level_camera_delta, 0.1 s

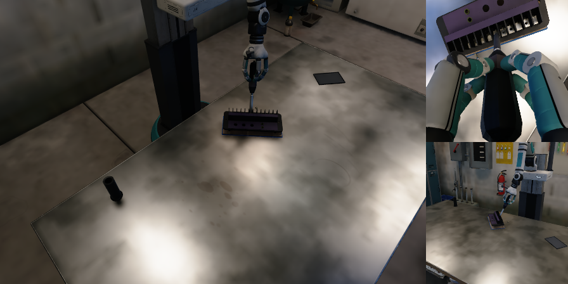R 172 775 1028, -3 92 -40, -21 39 90, 27, tips 0 -19 146, 20 -7 146, 14 18 146, -12 19 147, -20 -5 145. Base. Camera 973, -1 76 65, 100 1 0

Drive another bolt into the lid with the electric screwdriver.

R499501499502501500485t502515491i471520476m477473476r526474474l524503485 B500500500
